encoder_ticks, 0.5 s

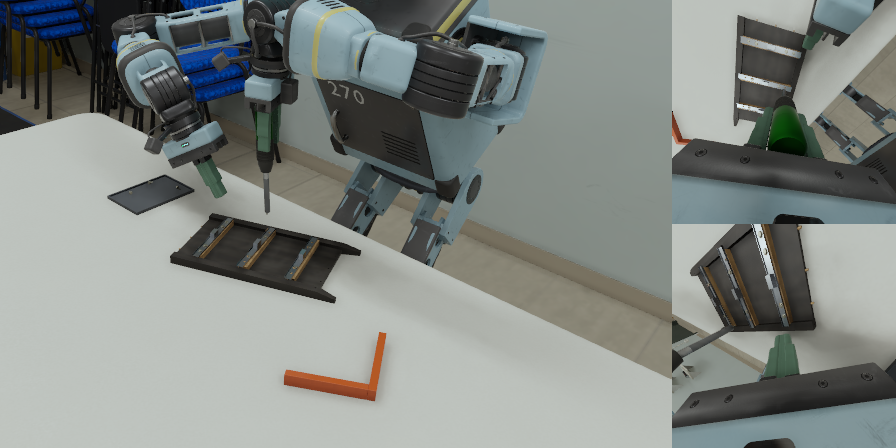R joints 103 46 -82 114 -81 67 -136, 431 -98 834, -16 50 -85, 27 -81 -52, 0. L joints 133 17 -87 107 103 -92 23, 415 12 970, 0 0 -100, -93 -38 0, 31. Torso joints 355. Base. Camera 1242 784 1461, -70 -51 -50, -63 77 8
3219,2572,1120,3342,1122,2814,500,0,3564,2240,1055,3271,3225,999,2314,31,355,0,0,2048

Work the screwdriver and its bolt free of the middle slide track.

3219,2573,1120,3343,1121,2814,500,0,3564,2240,1055,3271,3226,998,2314,0,355,0,0,2048
